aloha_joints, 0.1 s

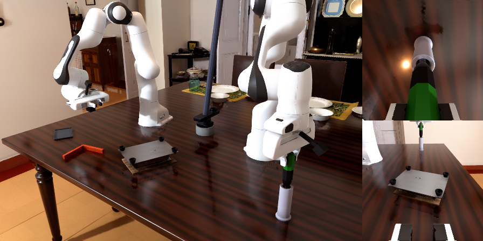R joints -31 11 0 145 61 96 21, 416 -356 207, 3 99 -10, 100 -3 0, 20. L joints -5 -7 -27 147 -7 39 48, 434 599 206, 0 3 -100, 96 -27 -1, 28. Camera 1250 854 632, -73 -59 -35, -63 78 -2
[-0.092, -0.124, -0.480, 2.565, -0.131, 0.676, 0.835, 0.35, -0.534, 0.191, -0.008, 2.534, 1.059, 1.673, 0.364, 0.25]

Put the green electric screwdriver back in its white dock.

[-0.090, -0.110, -0.481, 2.571, -0.125, 0.657, 0.831, 0.00, -0.534, 0.191, -0.008, 2.534, 1.059, 1.673, 0.365, 0.25]
